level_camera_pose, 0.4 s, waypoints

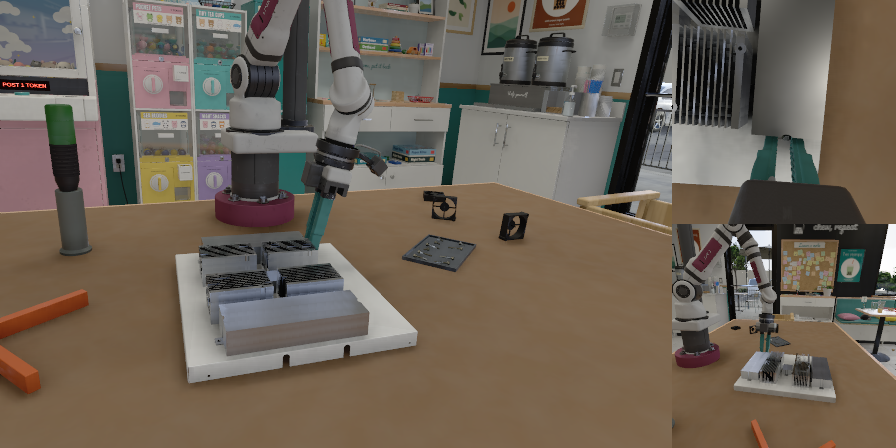R -28 266 719, -22 97 -5, -34 -3 94, 12. Camera 298, 2 30 95, 100 -5 0
R493566430478597495466497594012

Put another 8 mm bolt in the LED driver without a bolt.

hold
